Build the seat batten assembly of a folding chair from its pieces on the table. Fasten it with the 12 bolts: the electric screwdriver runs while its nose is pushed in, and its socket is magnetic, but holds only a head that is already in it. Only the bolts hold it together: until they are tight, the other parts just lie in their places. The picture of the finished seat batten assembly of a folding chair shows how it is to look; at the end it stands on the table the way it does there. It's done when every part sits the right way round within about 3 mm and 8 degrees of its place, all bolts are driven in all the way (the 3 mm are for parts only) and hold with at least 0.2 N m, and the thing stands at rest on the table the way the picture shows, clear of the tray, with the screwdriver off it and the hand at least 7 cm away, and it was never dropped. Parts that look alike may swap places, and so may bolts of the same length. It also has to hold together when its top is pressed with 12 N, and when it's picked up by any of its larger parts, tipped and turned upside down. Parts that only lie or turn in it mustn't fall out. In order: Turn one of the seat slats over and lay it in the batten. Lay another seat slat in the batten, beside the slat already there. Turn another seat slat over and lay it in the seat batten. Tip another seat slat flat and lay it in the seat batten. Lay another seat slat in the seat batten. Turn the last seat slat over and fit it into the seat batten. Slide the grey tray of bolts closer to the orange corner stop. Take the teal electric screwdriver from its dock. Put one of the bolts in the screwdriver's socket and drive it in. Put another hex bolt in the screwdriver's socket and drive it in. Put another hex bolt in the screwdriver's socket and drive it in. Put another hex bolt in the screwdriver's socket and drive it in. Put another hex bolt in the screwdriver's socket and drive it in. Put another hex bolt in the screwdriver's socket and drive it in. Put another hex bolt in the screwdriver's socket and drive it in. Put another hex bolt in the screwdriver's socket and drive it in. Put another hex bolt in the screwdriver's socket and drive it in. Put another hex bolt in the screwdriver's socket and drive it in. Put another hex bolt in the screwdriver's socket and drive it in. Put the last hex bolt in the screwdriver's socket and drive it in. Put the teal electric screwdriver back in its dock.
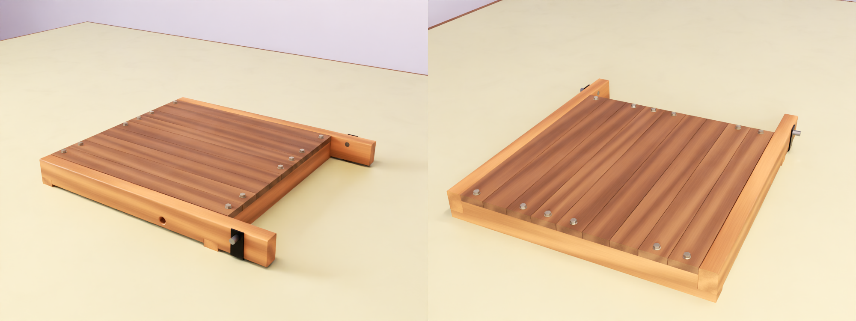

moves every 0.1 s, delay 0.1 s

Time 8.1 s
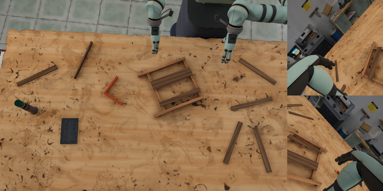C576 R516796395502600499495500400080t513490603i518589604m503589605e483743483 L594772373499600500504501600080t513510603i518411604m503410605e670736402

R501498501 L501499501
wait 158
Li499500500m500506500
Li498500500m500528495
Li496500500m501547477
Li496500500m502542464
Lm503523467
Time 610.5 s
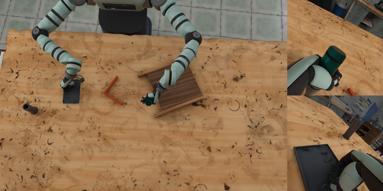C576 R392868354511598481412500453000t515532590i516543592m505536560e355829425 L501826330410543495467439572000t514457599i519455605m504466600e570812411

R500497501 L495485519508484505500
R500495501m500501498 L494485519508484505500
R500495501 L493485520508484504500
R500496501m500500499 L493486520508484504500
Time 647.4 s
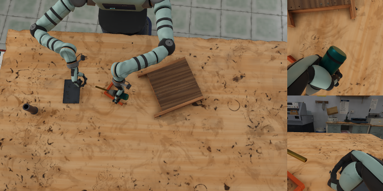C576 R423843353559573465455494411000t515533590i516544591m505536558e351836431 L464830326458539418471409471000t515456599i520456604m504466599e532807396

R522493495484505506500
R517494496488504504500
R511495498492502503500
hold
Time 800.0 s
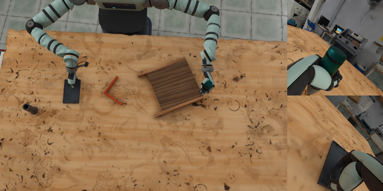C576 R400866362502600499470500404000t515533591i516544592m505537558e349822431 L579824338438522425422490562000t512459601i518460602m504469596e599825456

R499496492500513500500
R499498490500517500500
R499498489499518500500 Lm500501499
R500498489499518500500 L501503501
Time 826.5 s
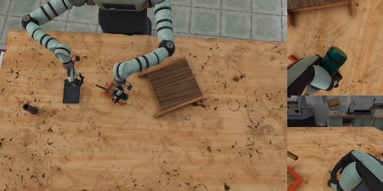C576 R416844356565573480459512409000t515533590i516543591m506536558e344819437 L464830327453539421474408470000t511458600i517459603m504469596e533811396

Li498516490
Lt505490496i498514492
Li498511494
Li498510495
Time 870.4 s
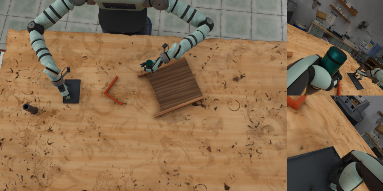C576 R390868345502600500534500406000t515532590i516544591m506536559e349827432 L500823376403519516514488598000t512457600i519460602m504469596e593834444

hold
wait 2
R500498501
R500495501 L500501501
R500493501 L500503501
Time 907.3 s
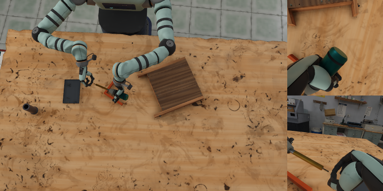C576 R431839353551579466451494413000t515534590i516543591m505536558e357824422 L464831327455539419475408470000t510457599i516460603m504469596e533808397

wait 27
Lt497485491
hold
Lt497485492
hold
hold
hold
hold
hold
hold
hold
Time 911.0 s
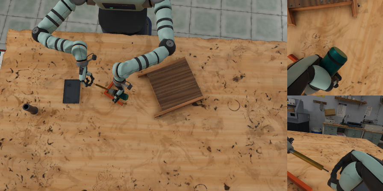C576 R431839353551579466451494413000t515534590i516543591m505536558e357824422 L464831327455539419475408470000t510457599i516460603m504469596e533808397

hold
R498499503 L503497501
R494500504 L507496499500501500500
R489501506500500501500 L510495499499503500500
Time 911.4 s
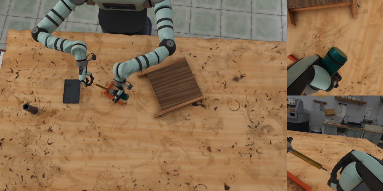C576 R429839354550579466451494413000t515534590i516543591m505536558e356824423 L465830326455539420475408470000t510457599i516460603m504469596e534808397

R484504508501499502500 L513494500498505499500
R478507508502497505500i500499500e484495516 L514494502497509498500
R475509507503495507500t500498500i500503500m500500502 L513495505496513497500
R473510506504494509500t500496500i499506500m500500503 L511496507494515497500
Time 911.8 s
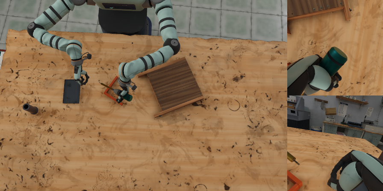C576 R420843357546583470455494411000t515533590i516543591m505536559e349822431 L470829327445536425468408478000t510457599i516460603m504469596e541809398

R472511504504492512500t500495501i499507501 L508496508493516497500t496485491
R473512502505491513500i499505501m500500502 L507496509494517496500
R474512501506491513500m500500502 L507496509494518496500
R474512501505491514500i500501500 L507496509494518496500
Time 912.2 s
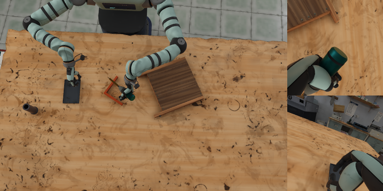C576 R407849358533593482468493405002t515529591i515550592m505536562e344819437 L473828330429532437460408498000t510457599i516460603m504469596e550810400

R474512500505491514500 L507496509494517497500
R475512500506491514500 L507496510493517497500
R475512501505491514500 L508495509493517496500
R478511501504492512500 L508495509494517496500
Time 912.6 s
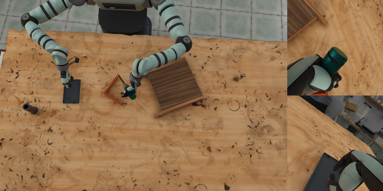C576 R394855358514599494484496401002t515528591i515550592m505536563e342818440 L476827334417531454457412518000t510457599i516460603m504469596e557811403

R482509501504494510500 L506495509494518496500
R486506501503495508500 L506495509493518496500
R491503501502497505500 L507496509493517497500
R496500501501499503500 L507496509494517497500
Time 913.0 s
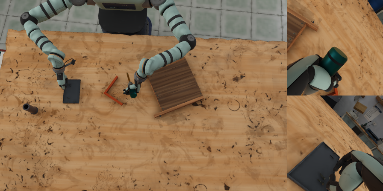C576 R387859358503600499492500400002t515528591i515550592m505536563e342817440 L478826339409532475460417539000t510457599i516460603m504469596e562812406

R499499501 L506496509494517496500
R500498501 L505496509493518496500
L505495509493518496500
L506495509493517496500
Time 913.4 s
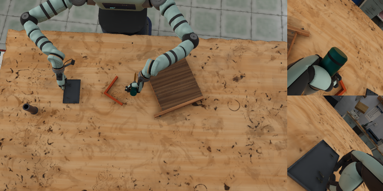C576 R387859358502600500492500400002t515528591i515550592m505536563e342817440 L480825343407536496469424557000t510457599i516460603m504469596e565812408

L506495509494517496500
L505495509494517496500
L505495509493517496500
L504497509493517497500
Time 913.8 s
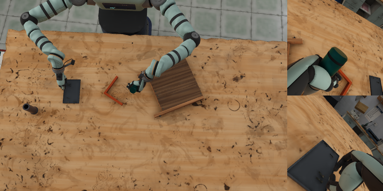C576 R387859358502600500492500400002t515528591i515550592m505536563e342817440 L482824347411542517482432571000t510457599i516460603m504469596e567811409

L504499509494515497500
L504504507495512497500t495485492
L503508505497509498500
L502510504498506498500
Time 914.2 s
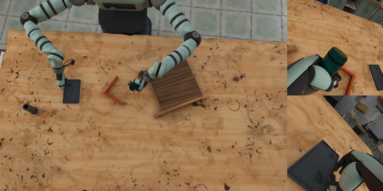C576 R387859358502600500492500400002t515528591i515550592m505536563e342817440 L484827350417546530494438578000t510457599i516460603m504469596e568812409

L501510503
L501506502
L500502501
L500500501
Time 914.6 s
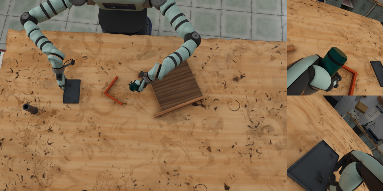C576 R387859358502600500492500400002t515528591i515550592m505536563e342817440 L484830350418547531495439579000t510457599i516460603m504469596e568813410

hold
hold
hold
hold
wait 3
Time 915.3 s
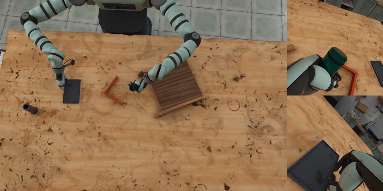C576 R387859358502600500492500400002t515528591i515550592m505536563e342817440 L484831350418547531495439579000t510457599i516460603m504469596e568814409

hold
hold
hold
hold
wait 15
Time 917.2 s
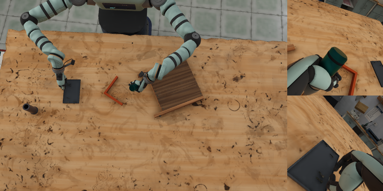C576 R387859358502600500492500400002t515528591i515550592m505536563e342817440 L484831350418547531495439579000t510457599i516460603m504469596e568814409

hold
hold
hold
hold
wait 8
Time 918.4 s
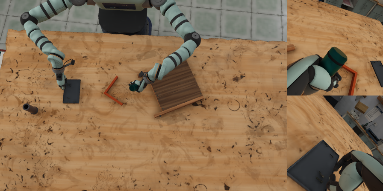C576 R387859358502600500492500400002t515528591i515550592m505536563e342817440 L484831350418547531495439579000t510457599i516460603m504469596e568814409

hold
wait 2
R502502501 L501499502
R505507501 L501501503
R507511501500499500500 L502503503
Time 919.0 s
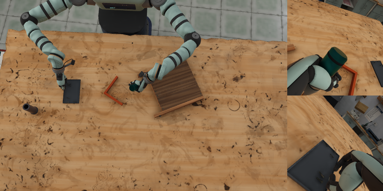C576 R387861358502600500492500400002t515528591i515550592m505536563e342819440 L484831350418547531495439579000t510457599i516460603m504469596e568814410

R508513501 L502503503
R505512501 L502502504
R502510502 L502501504
R500506502 L502500503
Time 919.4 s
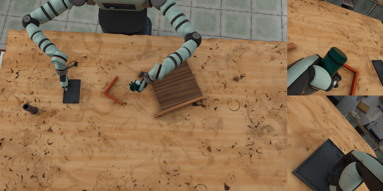C576 R390867358502600500493500400002t515528591i515550592m505536563e343822439 L485833351418547531495439579000t510457599i516460603m504469596e570815411

R500502501t500501500i500499500 L502500503
R500502501t500504501i501495500 L502501503
Rt500504501
Rt500504500i501495500 L502500501
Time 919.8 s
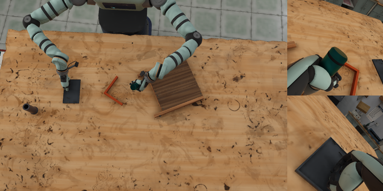C576 R390868358502600500493500400000t515531591i516547592m505536563e343822439 L485834352418548531495439579000t510457599i516460603m504469596e570815411

Rt500503500i500496500
Rt500503500 L502499502
Rt500500499i500499499m500500499
R501499501m500500498
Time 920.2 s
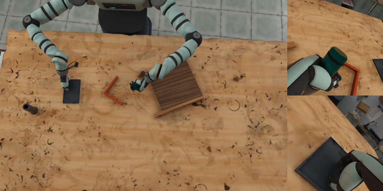C576 R390868358502600500493500400000t515533591i516544592m505536563e343822439 L486834352418548532495439579000t510457599i516460603m504469596e570815411

R501498501
Rt500501499m500500498
Rm500500498
R501497501
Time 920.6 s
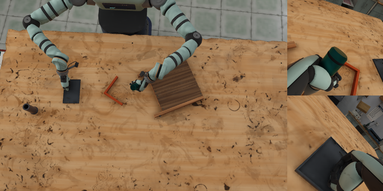C576 R390868358502600500493500400000t515533590i516544591m505536560e343822439 L486834352418548532495439579000t510457599i516460603m504469596e570815411

Ri500499500m500500498
R500497501
hold
hold
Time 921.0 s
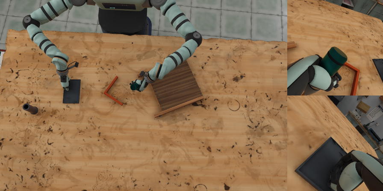C576 R390868358502600500493500400000t515533590i516544591m505536558e343822439 L486834352418548532495439579000t510457599i516460603m504469596e570815411

hold
hold
hold
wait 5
R501498501
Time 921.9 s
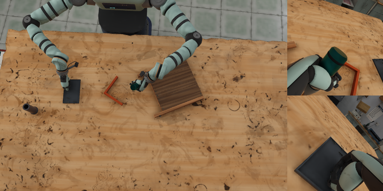C576 R390868358502600500493500400000t515533590i516544591m505536558e343822439 L486834352418548532495439579000t510457599i516460603m504469596e570815411

Lt495485491
hold
Rt500501500
hold
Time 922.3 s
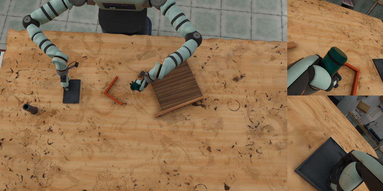C576 R390868358502600500493500400000t515533590i516544591m505536558e343822439 L486834352418548532495439579000t510457599i516460603m504469596e570815411

hold
hold
hold
hold
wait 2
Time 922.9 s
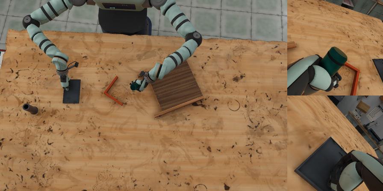C576 R390868358502600500493500400000t515533590i516544591m505536558e343822439 L486834352418548532495439579000t510457599i516460603m504469596e570815411

hold
hold
hold
Ri500498499
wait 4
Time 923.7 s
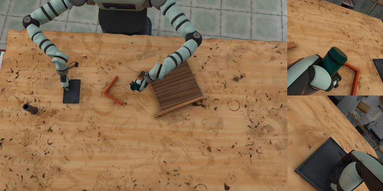C576 R390868358502600500493500400000t515533590i516544591m505536558e343822439 L486834352418548532495439579000t510457599i516460603m504469596e570815411

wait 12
L504496504497500503500e504509503
L508492507494500506500
L511489510491499509500
L513487513489499512500
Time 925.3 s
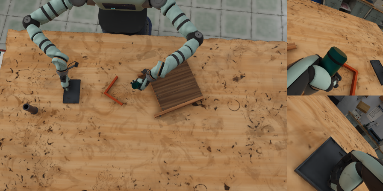C576 R390868358502600500493500400000t515533590i516544591m505536558e343822439 L488831354415544527499446584000t510457599i516460603m504469596e575818415

L514486515488500513500
L515487516488500513500
L516488517488500513500
L516490518488501513500
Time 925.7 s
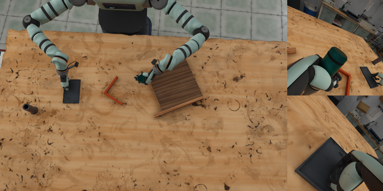C576 R390868358502600500493500400000t515533590i516544591m505536558e343822439 L494825360407532520507463593000t510457599i516460603m504469596e585823426

L516492518488501514500
L517493517488500514500
L515494515489500511500
L511496513491500508500
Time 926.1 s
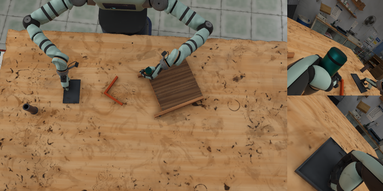C576 R390868358502600500493500400000t515533590i516544591m505536558e343822439 L501822367403518516513482598000t510457599i516460603m504469596e591831438

L506498509495500506500
L503499505497501504500
L501499503
L500499502500500500500
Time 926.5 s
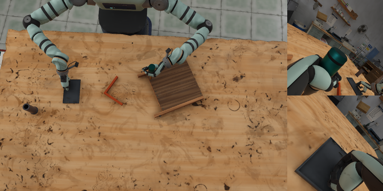C576 R390868358502600500493500400000t515533590i516544591m505536558e343822439 L503822369402512516514489598000t510457599i516460603m504469596e591837442

L500498502
hold
hold
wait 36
R500496501 L500500501
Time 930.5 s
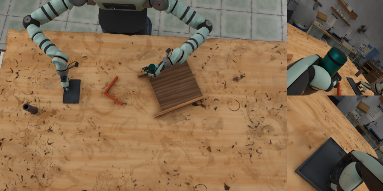C576 R390868358502600500493500400000t515533590i516544591m505536558e343823439 L503822369402512515514488598000t510457599i516460603m504469596e592836442

R500494501 L500502501
R500493501500497500500 L500504502
R501493500500493500500 L500505501
R502494499500489500500
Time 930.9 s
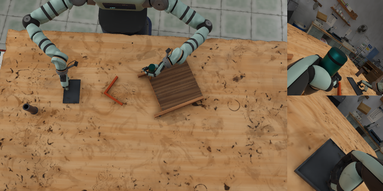C576 R390865358502600500498500400000t515533590i516544591m505536558e343821439 L503824370402513515514489598000t510457599i516460603m504469596e591837442

R502497500500484500500 L500503500
R502499500500481500500
R502498500500481499500
R502498499500482499500
